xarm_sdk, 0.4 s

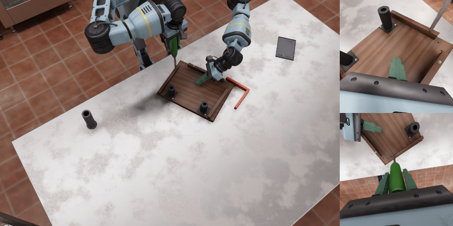R 402 -147 969, -1 0 -100, 5 -100 0, 36. L 543 -93 792, -24 -69 -69, -81 53 -25, 0. Base. Camera 1117 -696 1961, -39 29 -88, 59 81 1
right.set_servo_cartesian([402.3, -147.0, 968.8, 180.0, 0.4, 2.9])
right.set_gripper_position(280)
left.set_servo_cartesian([543.4, -93.1, 791.9, -159.9, -42.8, -137.3])
left.set_gripper_position(0)
base.move(0.0, 0.0, 0.0)

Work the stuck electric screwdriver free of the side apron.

right.set_servo_cartesian([407.4, -150.7, 966.7, 180.0, 0.6, 20.3])
right.set_gripper_position(276)
left.set_servo_cartesian([541.9, -90.6, 774.1, -161.7, -41.8, -136.1])
left.set_gripper_position(2)
base.move(0.1, 0.0, 0.0)
